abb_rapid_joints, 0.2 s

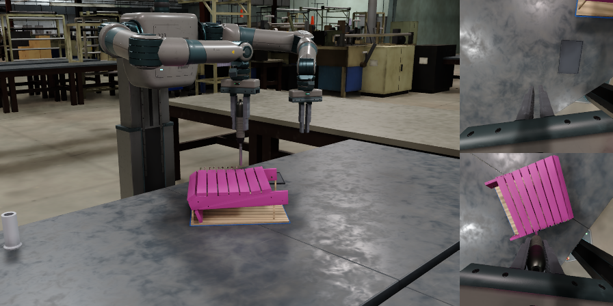R joints 85 21 -91 106 85 -88 -27, 546 -25 256, 0 0 -100, -92 -38 0, 30. L joints 82 65 -100 116 79 -76 24, 505 379 181, 0 0 -100, -48 -88 0, 12. Torso joints 806. Base. Camera 1766 -1171 582, -72 65 -24, 67 74 -1
T_ROB_R: MoveAbsJ [85.5,20.5,-91.1,105.9,84.8,-88.4,-27.0], vmax, fine, tool0;
T_ROB_R: g_MoveTo 30.0;
T_ROB_L: MoveAbsJ [82.2,65.4,-99.8,116.0,79.4,-76.1,23.6], vmax, fine, tool0;
T_ROB_L: g_MoveTo 12.1;
Set_torso [805.7];
Set_base [0.0,0.0,0.0];

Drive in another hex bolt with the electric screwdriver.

T_ROB_R: MoveAbsJ [85.5,22.2,-91.0,108.3,84.7,-88.5,-26.2], vmax, fine, tool0;
T_ROB_R: g_MoveTo 0.3;
Set_base [0.0,-0.1,0.0];
